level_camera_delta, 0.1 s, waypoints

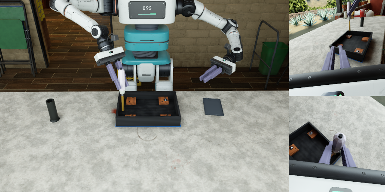R -98 568 936, 39 78 -49, -79 0 -61, 28. L 302 616 1079, -78 26 -57, -60 0 80, 14. Base. Camera 781, 0 56 83, 100 0 0

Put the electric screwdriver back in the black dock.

R450489502503516501472 L500500500500500501500 B500500500
